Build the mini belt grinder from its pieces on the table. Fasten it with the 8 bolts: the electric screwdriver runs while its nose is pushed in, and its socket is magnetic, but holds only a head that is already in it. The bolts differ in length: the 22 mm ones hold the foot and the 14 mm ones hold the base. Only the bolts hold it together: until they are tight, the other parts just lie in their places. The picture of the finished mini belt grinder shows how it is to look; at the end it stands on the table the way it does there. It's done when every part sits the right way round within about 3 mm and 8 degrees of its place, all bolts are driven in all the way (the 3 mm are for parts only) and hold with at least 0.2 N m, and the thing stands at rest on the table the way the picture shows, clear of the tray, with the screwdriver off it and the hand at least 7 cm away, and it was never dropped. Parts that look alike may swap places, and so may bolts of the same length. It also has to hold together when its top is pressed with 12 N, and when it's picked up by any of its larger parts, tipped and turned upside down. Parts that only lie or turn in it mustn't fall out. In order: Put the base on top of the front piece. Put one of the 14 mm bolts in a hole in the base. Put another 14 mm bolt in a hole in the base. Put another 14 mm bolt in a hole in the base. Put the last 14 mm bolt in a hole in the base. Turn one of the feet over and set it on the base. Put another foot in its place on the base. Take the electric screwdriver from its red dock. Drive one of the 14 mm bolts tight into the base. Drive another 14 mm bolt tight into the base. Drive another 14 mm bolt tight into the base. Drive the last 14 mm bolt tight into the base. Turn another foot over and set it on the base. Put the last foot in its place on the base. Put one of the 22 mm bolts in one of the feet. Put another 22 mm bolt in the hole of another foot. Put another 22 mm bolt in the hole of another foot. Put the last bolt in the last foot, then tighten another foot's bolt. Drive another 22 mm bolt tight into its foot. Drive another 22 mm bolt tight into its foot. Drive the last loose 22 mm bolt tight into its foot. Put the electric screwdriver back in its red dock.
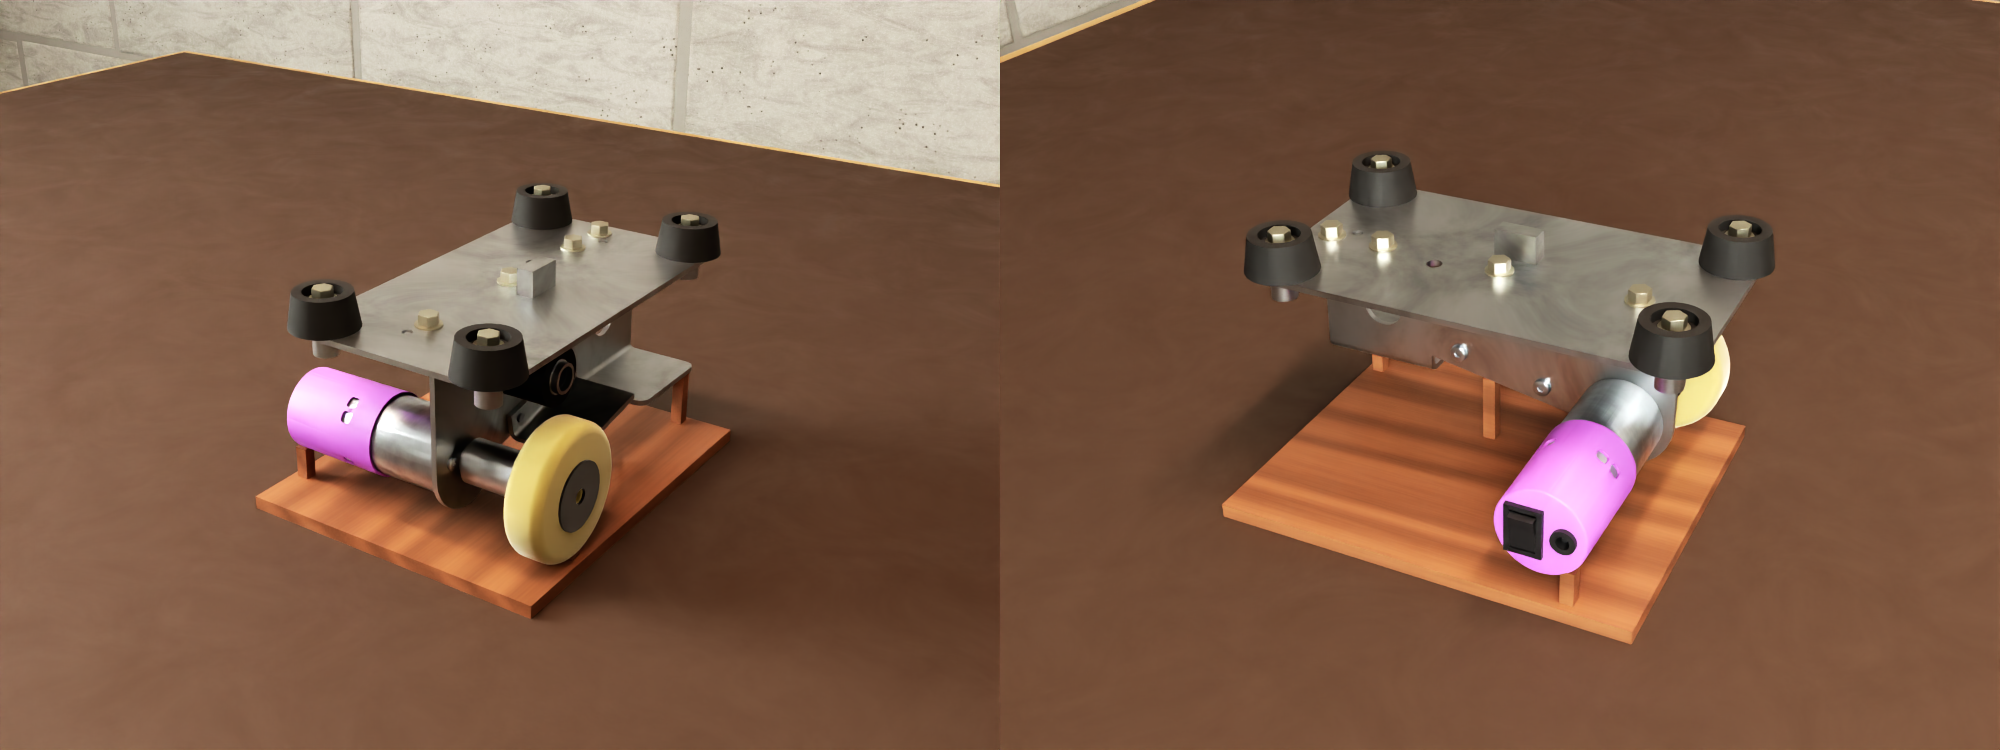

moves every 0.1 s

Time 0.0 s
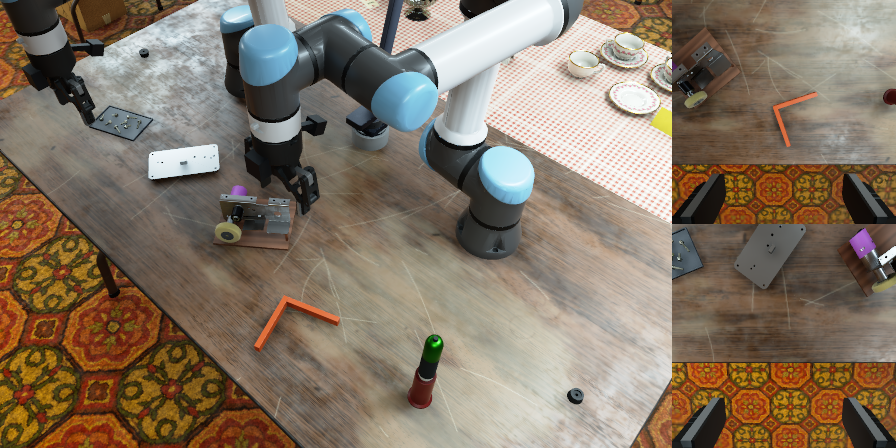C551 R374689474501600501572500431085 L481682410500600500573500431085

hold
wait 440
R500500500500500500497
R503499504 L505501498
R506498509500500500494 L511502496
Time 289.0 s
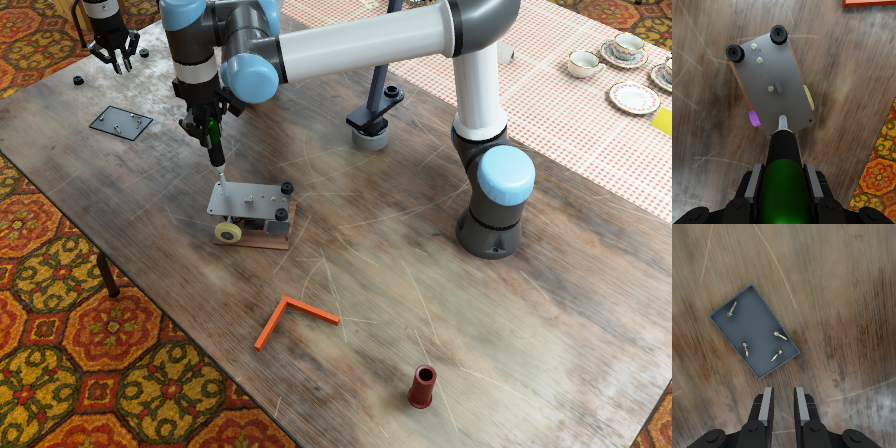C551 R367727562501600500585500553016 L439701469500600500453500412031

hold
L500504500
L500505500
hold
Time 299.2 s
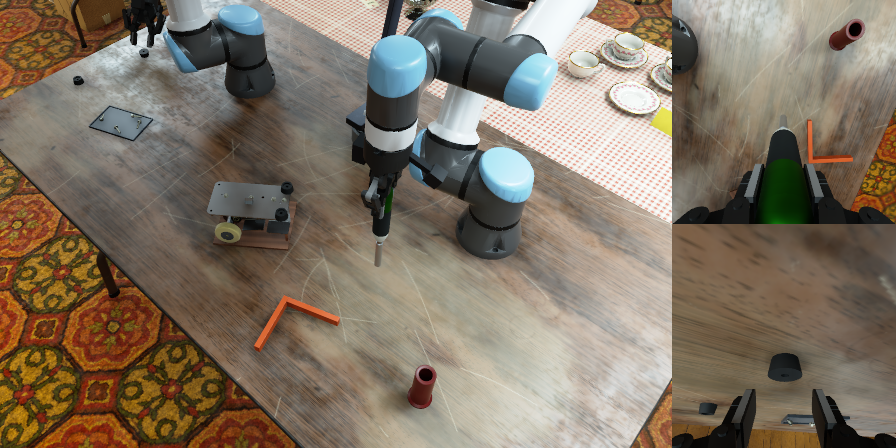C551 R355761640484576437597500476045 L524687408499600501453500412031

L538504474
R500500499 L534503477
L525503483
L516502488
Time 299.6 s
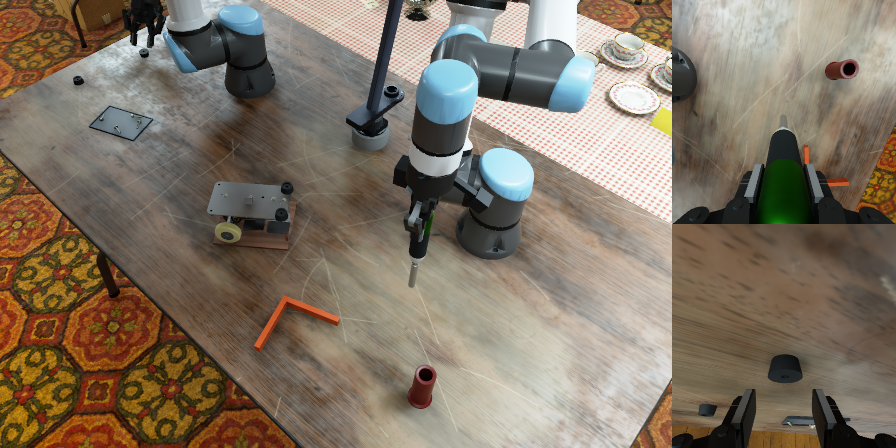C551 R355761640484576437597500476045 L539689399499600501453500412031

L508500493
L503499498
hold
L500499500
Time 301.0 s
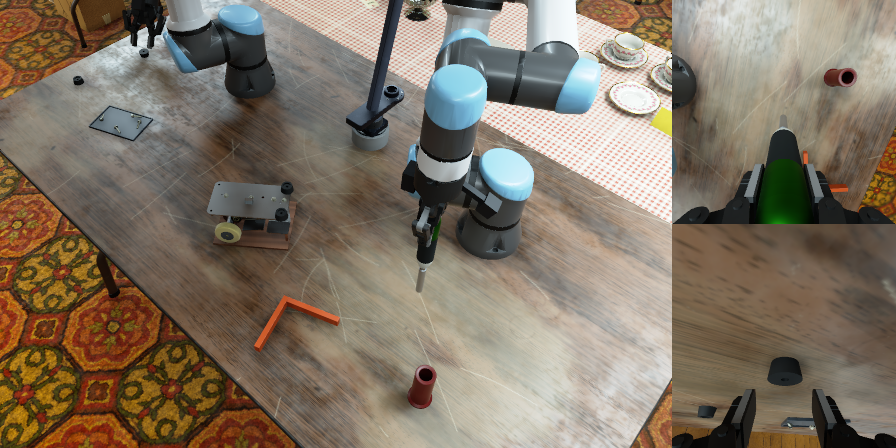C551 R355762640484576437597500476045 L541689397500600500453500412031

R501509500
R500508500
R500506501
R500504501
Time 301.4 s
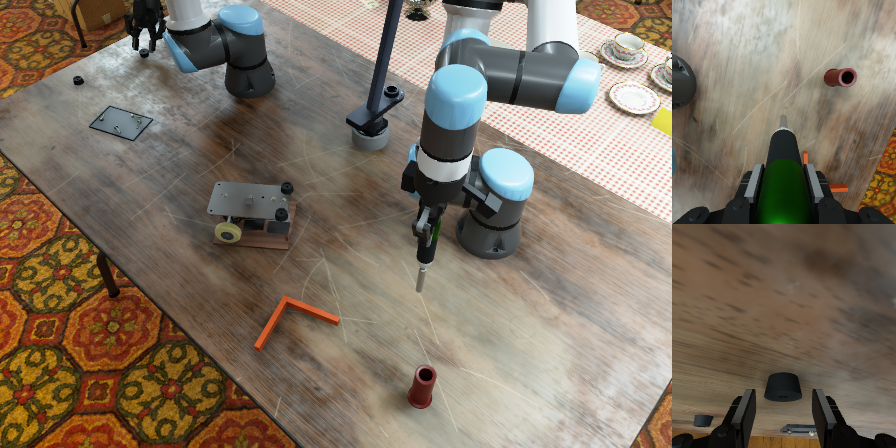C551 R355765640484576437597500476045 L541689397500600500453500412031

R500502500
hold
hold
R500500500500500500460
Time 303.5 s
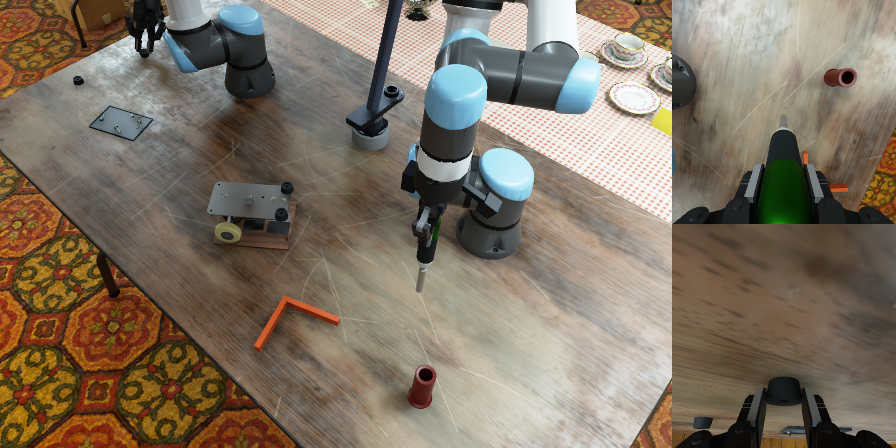C551 R355766640485576437597500476029 L541689397500600500453500412031

R499496500504500499500
R499495499509500498500
R500495499518500496500
R500497498526500494500
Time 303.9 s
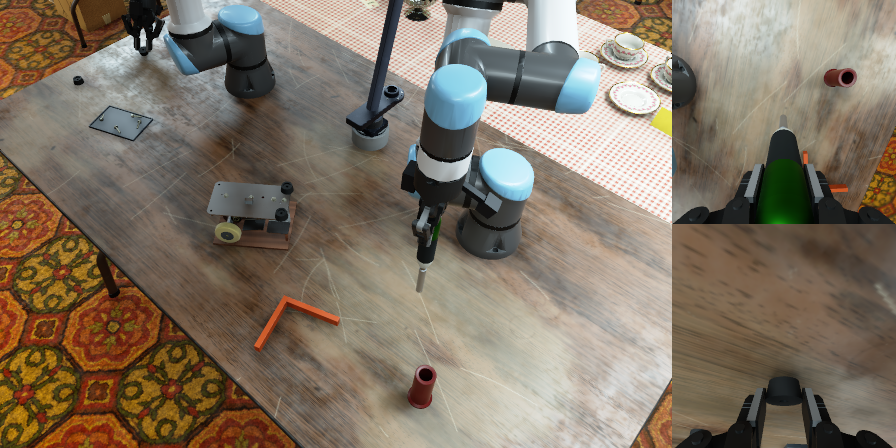C551 R355764639489588453597500477029 L541689397500600500453500412031

R499498498531500493500
R499498497533500492500
R500499497534500492500
R500500497534500493500
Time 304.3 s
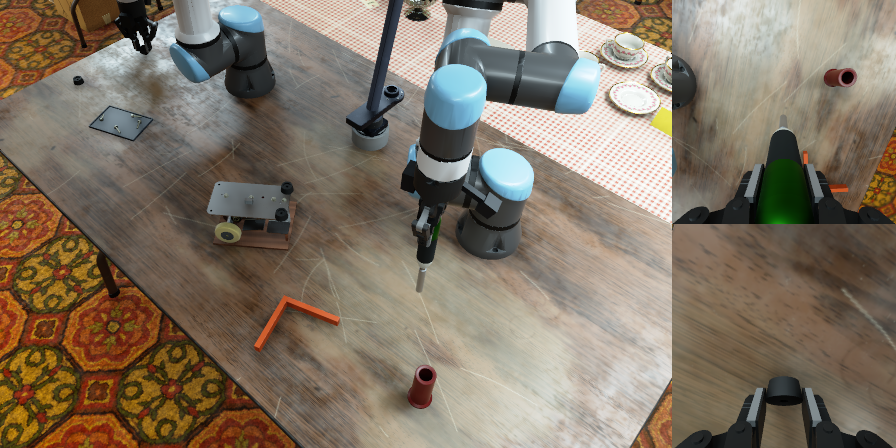C551 R355764638501600500597499477029 L541689397500600500453500412031

R499501497534501493500
R499501497534501493500
R499502498532500493500
R499503498531500493500
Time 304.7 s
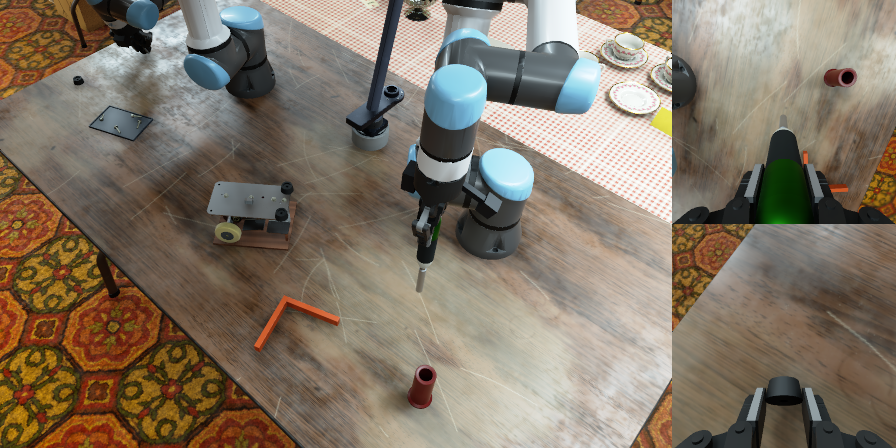C551 R355764638512588547597500476029 L541689397500600500453500412031

R500503498524500494500
R500503499515500496500
R500503500508500498500
R500502500
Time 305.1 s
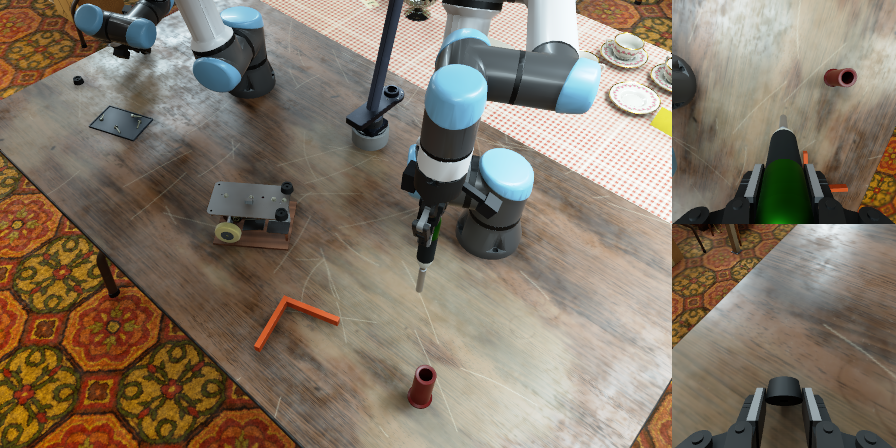C551 R355765637516576564597500477029 L541689397500600500453500412031

hold
hold
hold
R500500500
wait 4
R500501500
R500503500
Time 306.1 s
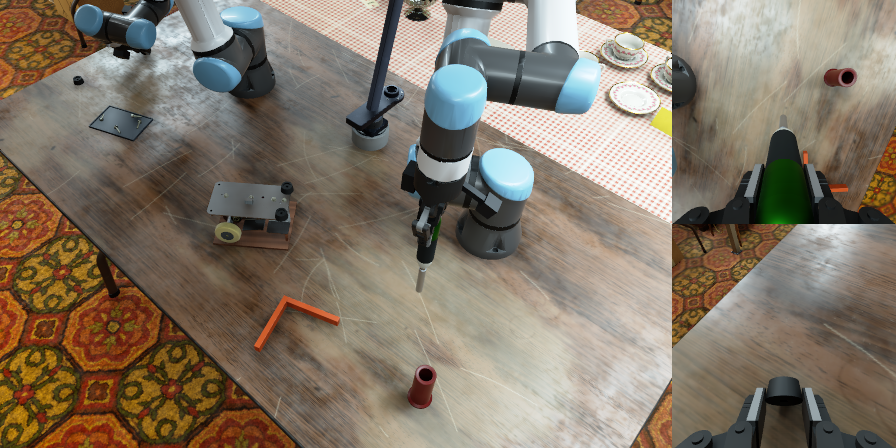C551 R354765637516576564597500477029 L541689397500600500453500412031

R500503500
R500502500
hold
hold
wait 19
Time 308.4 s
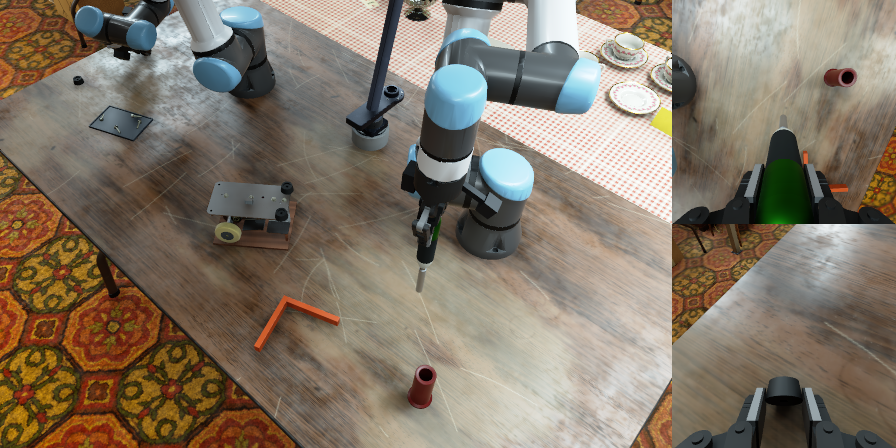C551 R354766637516576564597500477029 L541689397500600500453500412031

R501501500500500500515
R501501500500500500512
hold
hold
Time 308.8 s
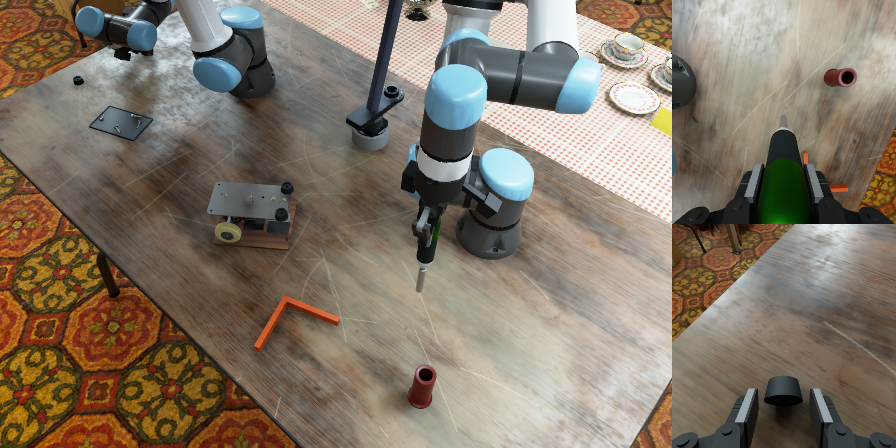C551 R355766637516576564597500477041 L541689397500600500453500412031

R499499500498500500500
R499498501495500501500
R500497501490500503500
R501497502484500504500
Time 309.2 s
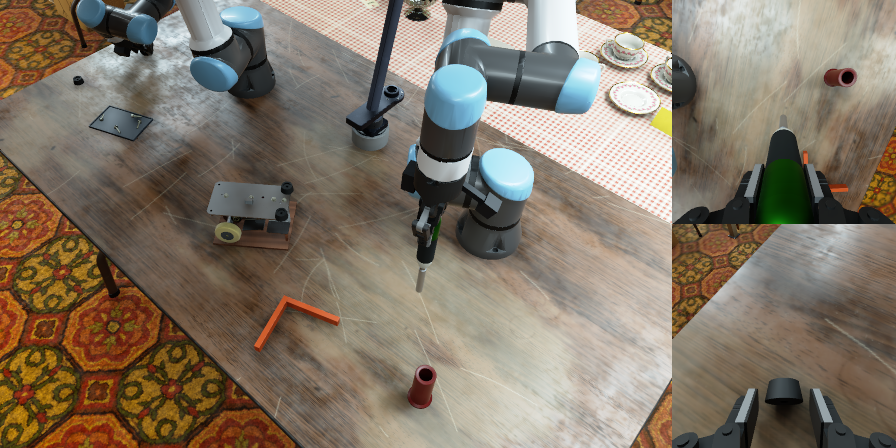C551 R355766637513583555597500477041 L541689397500600500453500412031

R501497504478500505500
R501497505472500506500
R501497505469500507500
R501497506469500508500
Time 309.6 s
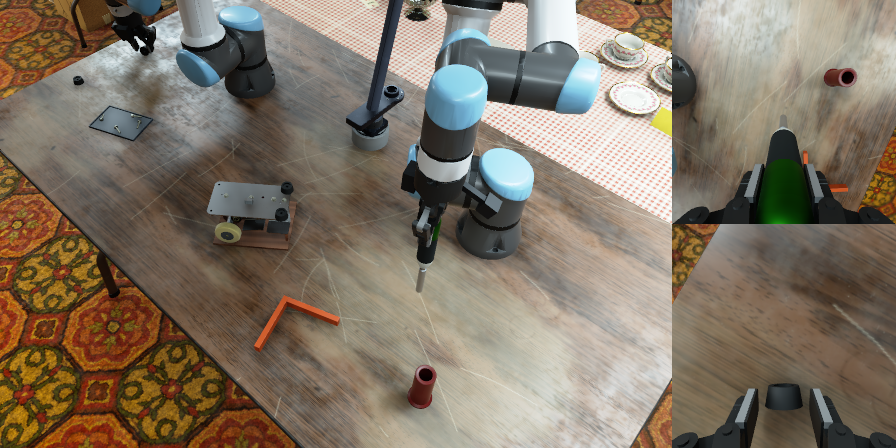C551 R355765639504599516597500476041 L541689397500600500453500412031

R501498506469500508500
R502500506468500507500
R501501506470500507500
R501502505474500506500
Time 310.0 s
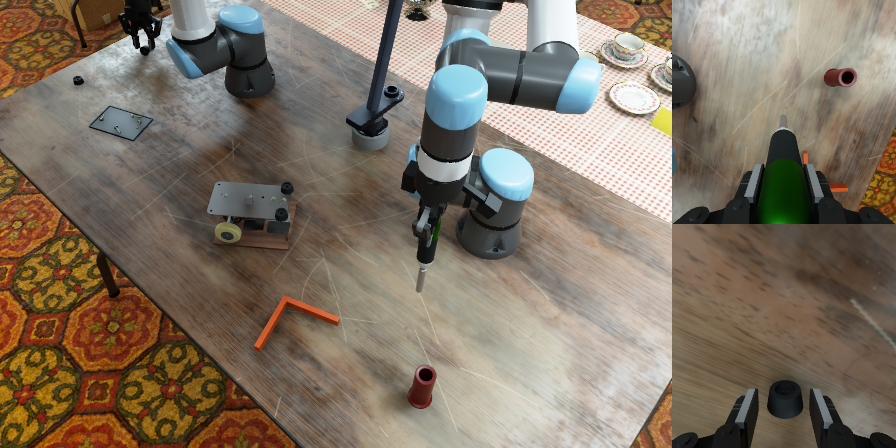C551 R355764642493596472597500476041 L541689397500600501453500412031

R501502504479500505500
R501503503486500503500
R500503502491500502500
hold
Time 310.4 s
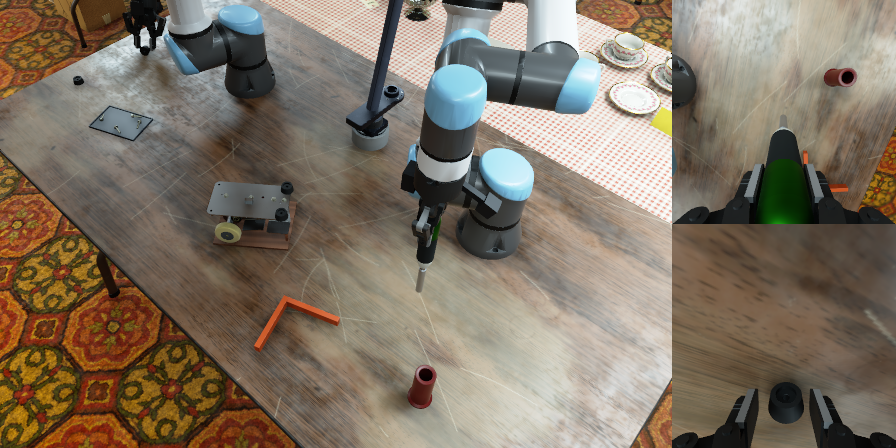C551 R356765643488588454597501476041 L541689397500600500453500412031

R500501500
hold
hold
hold
R500500500
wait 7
R500501500
R501503500
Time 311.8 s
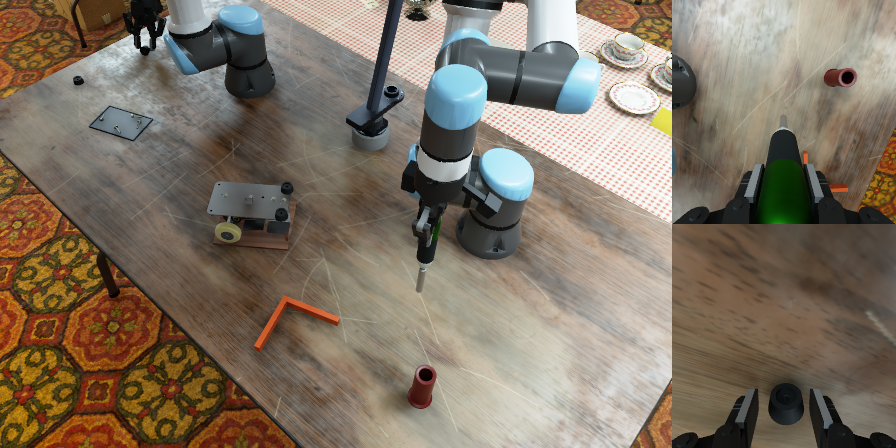C551 R356766643488588454597500476041 L541689397500600500453500412031

R501503500500500499500
R501502500
hold
R500501500
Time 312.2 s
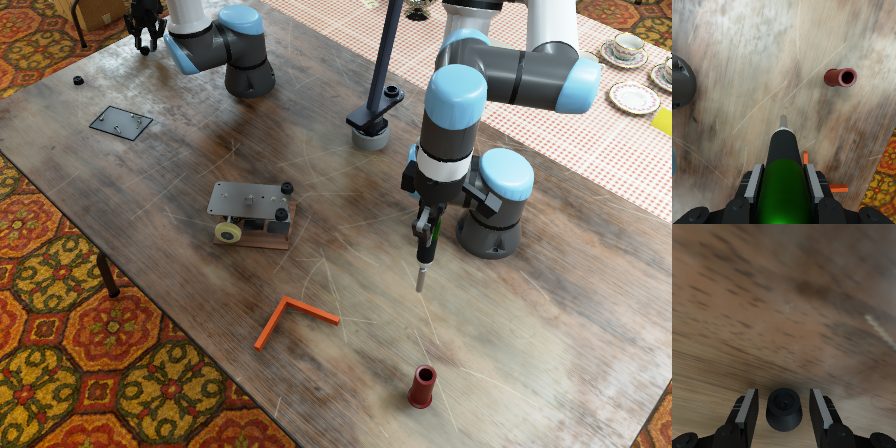C551 R356767643489588454597500476041 L541689397500600500453500412031

R500500500500500500460
R500500500
hold
hold
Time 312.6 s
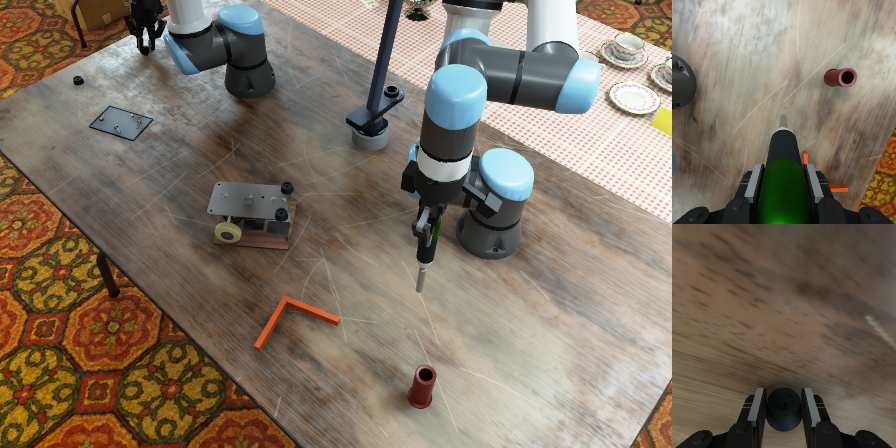C551 R356766643489588454597500476028 L541689397500600500453500412031

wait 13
R500500500
R500495500
R500488499
R502479494
R506472486
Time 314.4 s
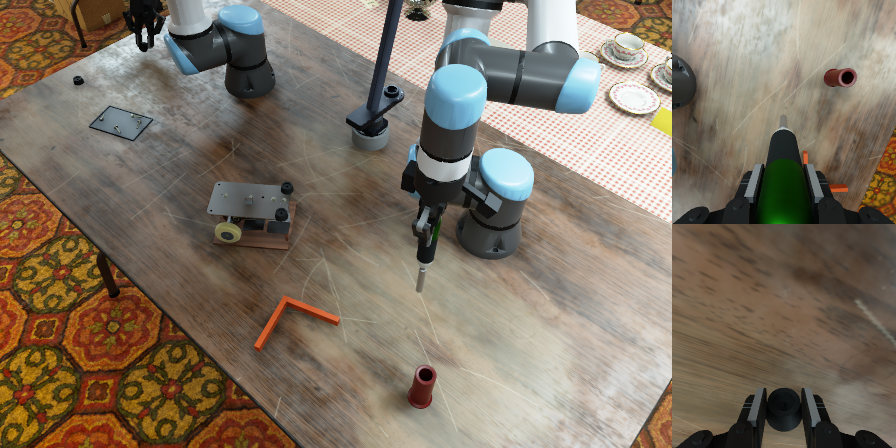C551 R356761641489588454597500476028 L541689397500600500453500412031

R511468476502500499500
R514469466504500499500
R517472458506499498500
R519477455508499497500
